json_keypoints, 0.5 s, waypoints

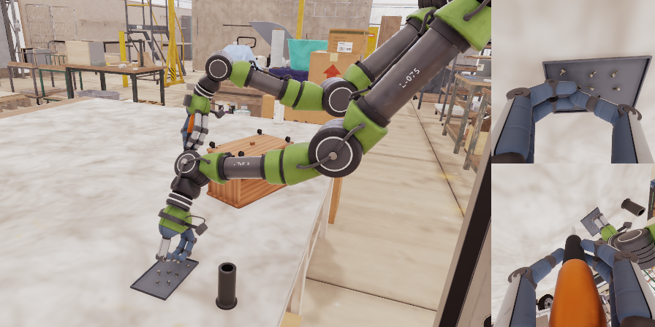R 704 56 255, 1 49 -87, -81 52 28, 19, tips 0 -19 145, 12 18 146, -12 17 146. L 631 270 22, 0 0 -100, 21 98 0, 0, tips 0 5 127, 12 -5 130, -12 -4 130. Base. Camera 247 913 565, 30 -89 -35, -94 -33 4
{"right": {"points": [703.5, -2.5, 359.9, 720.1, 45.9, 249.6, 688.6, 66.2, 260.7], "thumb": [0.0, -18.5, 144.7], "index": [11.5, 18.5, 146.0], "middle": [-11.5, 16.9, 146.5]}, "left": {"points": [630.9, 270.4, 142.3, 633.6, 280.2, 22.3, 629.4, 260.6, 22.3], "thumb": [0.0, 4.5, 127.4], "index": [11.5, -4.6, 129.8], "middle": [-11.5, -4.4, 129.6]}, "base": [0.0, 0.0, 0.000]}

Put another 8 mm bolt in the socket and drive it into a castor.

{"right": {"points": [703.3, -2.2, 361.4, 713.6, 49.1, 252.8, 693.9, 62.1, 259.8], "thumb": [0.0, 1.6, 135.7], "index": [11.5, 0.5, 139.0], "middle": [-11.5, 0.8, 139.4]}, "left": {"points": [631.2, 269.2, 145.4, 633.7, 279.0, 25.4, 629.7, 259.4, 25.4], "thumb": [0.0, 2.9, 126.4], "index": [11.5, -3.5, 128.6], "middle": [-11.5, -3.5, 128.8]}, "base": [-0.1, -0.2, 0.001]}
